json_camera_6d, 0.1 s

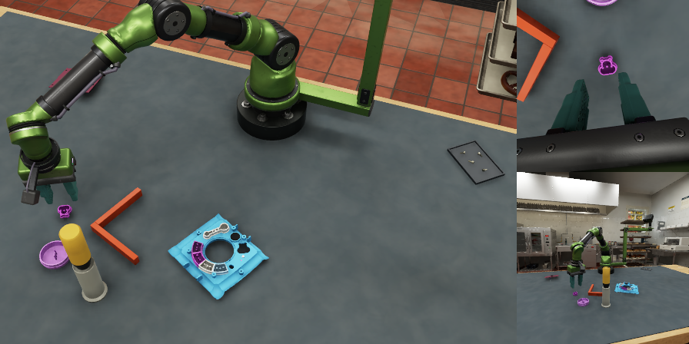R -402 45 1184, -1 56 83, -99 12 -9, 39. Camera 993, 0 -65 -76
{"arm": {"position": [-0.402, 0.045, 1.184], "rotation": [0.149, 0.823, -0.548, -0.989, 0.117, -0.093], "gripper": 0.039}}

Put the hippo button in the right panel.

{"arm": {"position": [-0.409, 0.044, 1.187], "rotation": [0.152, 0.826, -0.543, -0.988, 0.117, -0.099], "gripper": 0.039}}
